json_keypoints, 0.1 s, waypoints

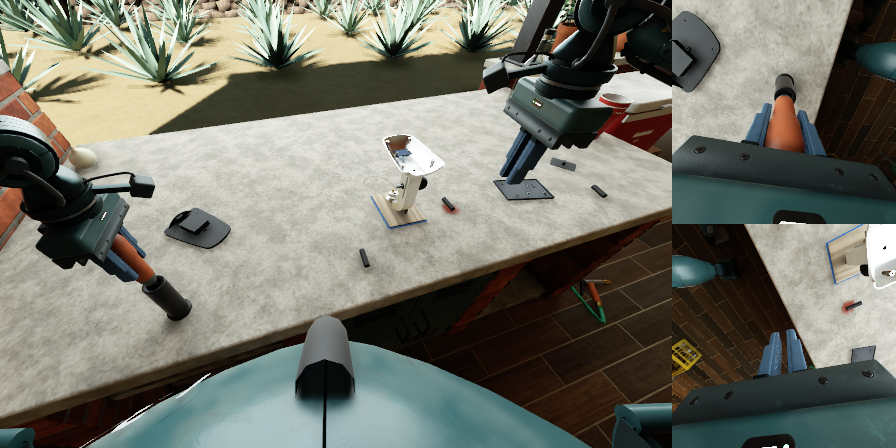R 432 -290 288, 0 0 -100, 100 5 0, 9. L 358 328 173, 0 -2 -100, -98 -19 0, 34. Base. Camera 109 -2 524, 68 -2 -73, -3 -100 0
{"right": {"points": [432.7, -290.1, 407.7, 417.8, -290.6, 287.8, 446.8, -289.3, 287.7]}, "left": {"points": [358.0, 330.2, 292.6, 332.0, 323.0, 172.7, 385.0, 333.4, 172.7]}, "base": [0.0, 0.0, 0.000]}

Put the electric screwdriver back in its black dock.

{"right": {"points": [432.8, -289.8, 407.6, 418.0, -290.3, 287.6, 446.9, -288.9, 287.6]}, "left": {"points": [358.1, 330.2, 289.8, 348.4, 326.3, 169.8, 368.5, 330.2, 169.8]}, "base": [0.1, -0.5, -0.001]}
